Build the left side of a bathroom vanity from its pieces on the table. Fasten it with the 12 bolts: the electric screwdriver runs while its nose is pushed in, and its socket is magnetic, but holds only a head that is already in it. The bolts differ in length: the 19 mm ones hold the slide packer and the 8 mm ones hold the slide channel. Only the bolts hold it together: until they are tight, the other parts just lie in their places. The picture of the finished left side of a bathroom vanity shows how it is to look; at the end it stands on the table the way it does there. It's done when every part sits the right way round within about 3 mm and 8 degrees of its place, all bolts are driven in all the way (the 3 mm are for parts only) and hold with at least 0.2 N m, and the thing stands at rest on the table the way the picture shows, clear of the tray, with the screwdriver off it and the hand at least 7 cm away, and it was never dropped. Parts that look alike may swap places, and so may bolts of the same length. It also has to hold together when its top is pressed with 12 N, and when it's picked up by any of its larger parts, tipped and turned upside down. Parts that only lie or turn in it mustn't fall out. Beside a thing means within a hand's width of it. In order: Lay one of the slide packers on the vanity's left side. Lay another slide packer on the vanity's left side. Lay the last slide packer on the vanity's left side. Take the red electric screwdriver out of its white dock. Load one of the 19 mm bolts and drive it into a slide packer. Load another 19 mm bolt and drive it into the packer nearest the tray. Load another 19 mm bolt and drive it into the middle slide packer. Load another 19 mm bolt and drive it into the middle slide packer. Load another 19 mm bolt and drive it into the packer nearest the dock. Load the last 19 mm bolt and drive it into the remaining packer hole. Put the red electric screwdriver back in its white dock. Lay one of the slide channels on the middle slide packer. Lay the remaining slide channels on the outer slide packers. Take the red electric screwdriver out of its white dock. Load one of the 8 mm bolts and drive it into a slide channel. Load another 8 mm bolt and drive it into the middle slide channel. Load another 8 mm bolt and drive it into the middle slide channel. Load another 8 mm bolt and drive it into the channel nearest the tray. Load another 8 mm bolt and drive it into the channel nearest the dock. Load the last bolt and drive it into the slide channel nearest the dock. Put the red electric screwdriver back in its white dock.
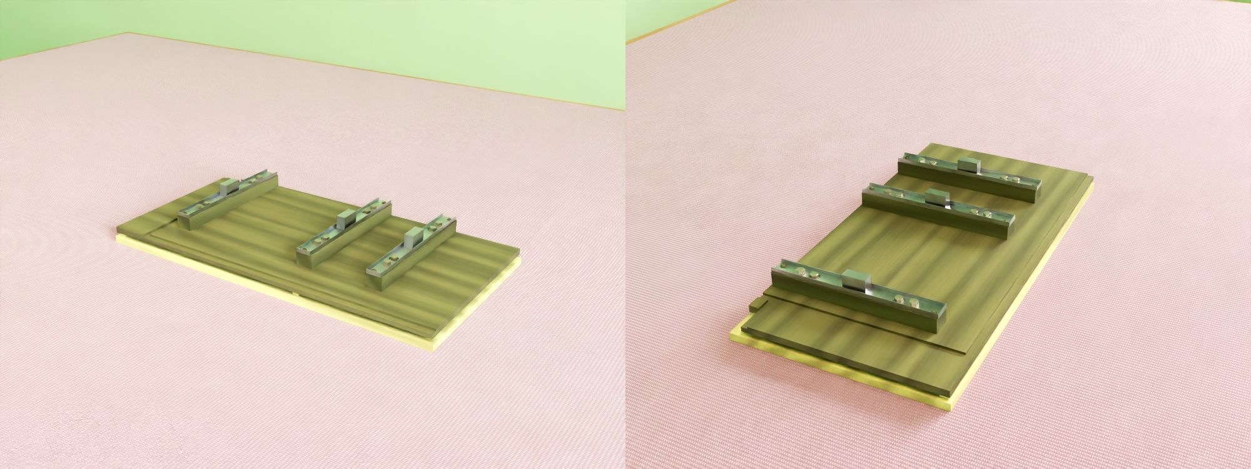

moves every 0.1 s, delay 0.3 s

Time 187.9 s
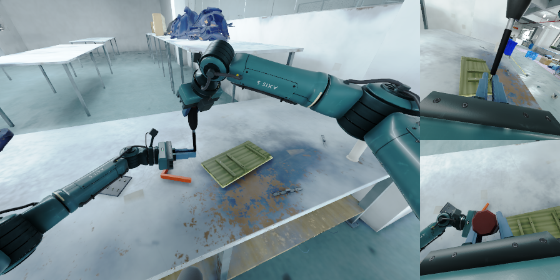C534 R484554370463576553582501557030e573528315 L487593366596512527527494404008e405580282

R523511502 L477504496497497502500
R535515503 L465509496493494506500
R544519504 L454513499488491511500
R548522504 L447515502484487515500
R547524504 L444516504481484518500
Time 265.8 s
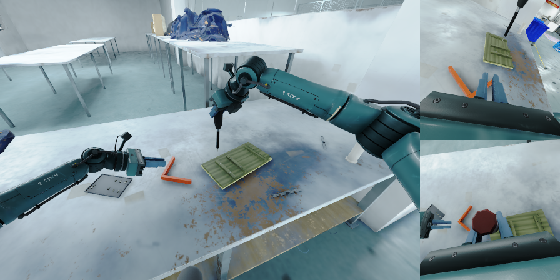C534 R508563387463576553582500557030e586537313 L454603362578546542553486416011e386570270

R542511528 L439514494481483520500
R542510528 L438513494481483520500
R542511527 L438512494482483520500
R539511525 L439512493482484520500
R533511522 L441512492482484520500
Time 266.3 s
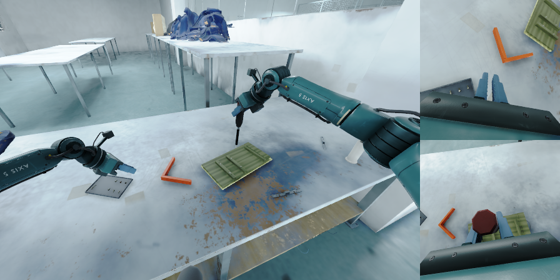C534 R530570402463576553582500557030e590542311 L423612359542582539580486441011e379554267

R524511517 L445510491483485519500e510490517
R517513512 L450509492485487517500
R509513506 L463511494489490512500
R504511502 L475516496492493509500
R500508500 L487518497495496505500
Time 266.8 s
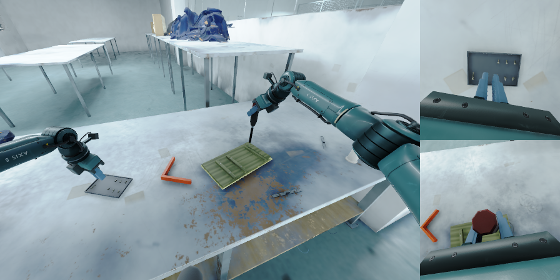C534 R547575414463576553582500557030e587543312 L392616355502599516595503468011e381547272

R499506499 L495515500
R499502499 L500509501
R500500499
hold
hold
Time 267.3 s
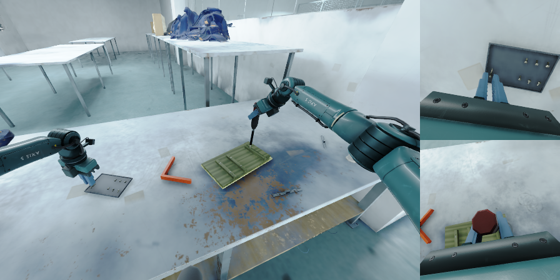C534 R549580415463576553582500557030e586546312 L382623354491599506597510477011e386548278

hold
hold
hold
hold
R500499500
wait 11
L500505499
R501500499 L500510499
R501502499 L499511500
R501503500 L500508501
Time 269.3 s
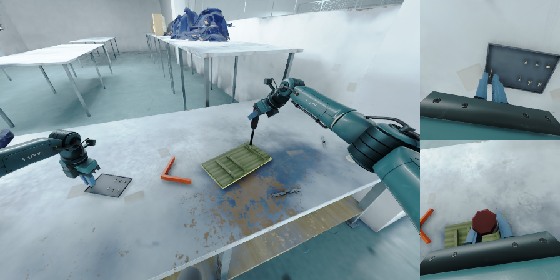C534 R549580415463576553582500557030e586546312 L382624354491599506597510476011e386549278

hold
hold
hold
L500500500500500500496
hold
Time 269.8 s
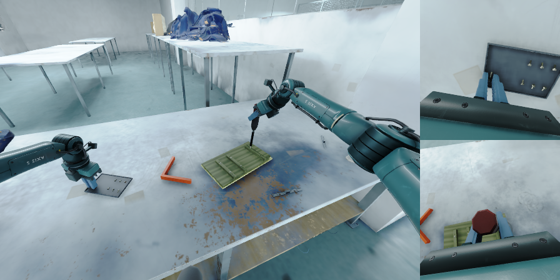C534 R549582415463576553582500557030e586546312 L382628354491599506597511476011e387551279

hold
hold
L500499500500500500497
L500496499
L502495499
L504497499500500500507
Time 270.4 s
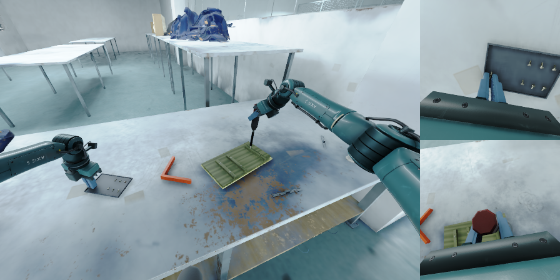C534 R549581415463576553582500557030e586546312 L382628354491599506597511476007e387551279

L504501500
L502504500
L501504500
L501502500
L501500500500500500515
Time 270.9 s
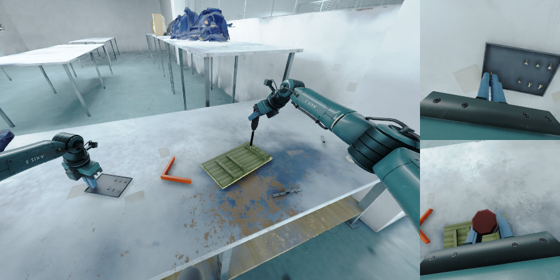C534 R549581415463576553582500557030e586546312 L383626354490599506597511476006e386550278

L500500500500500500505
L500500500
hold
L500498500
L500495500
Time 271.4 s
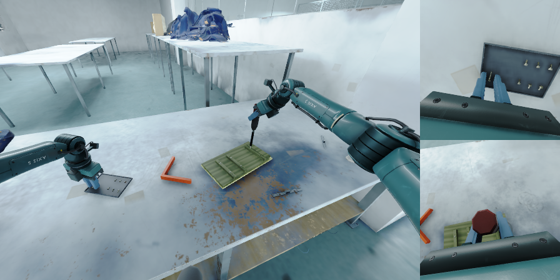C534 R549581415463576553582500557030e586546312 L384627354490599506597511476014e387551279

L500493501499500497500
L501495503497500494500
L501498504496500493500
L501500504496500494500
hold
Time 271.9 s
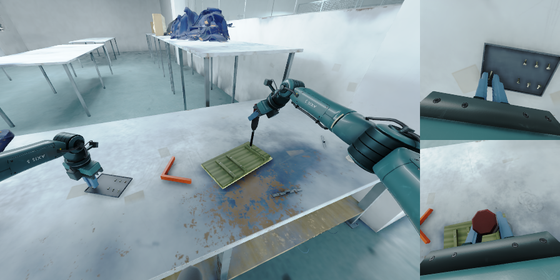C534 R549581415463576553582500557030e586546312 L384626354492600505597509476011e387550279

hold
L500500500500500500500
hold
hold
hold
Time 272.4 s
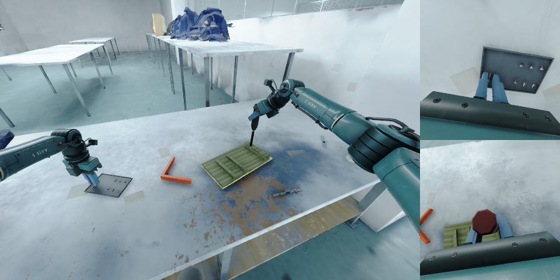C534 R549582415463576553582500557030e586546312 L384625355500600501597500476011e391552283

hold
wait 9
R500500499 L499501499500501500503
R500501499 L499504499500502500500
R501503500 L500506499500503500497
R501503500 L501506500
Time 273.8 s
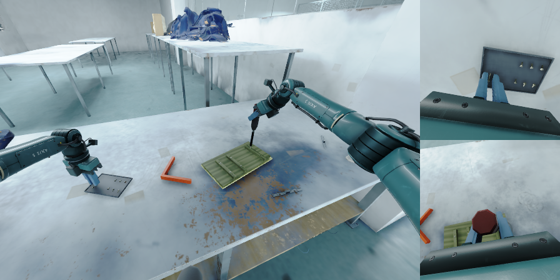C534 R549581415463576553582500557030e586546312 L384625356500600501597500476011e391552283

R501503500 L500505500
R500502500 L500504500
R500503500
R500503499 L500501500
hold
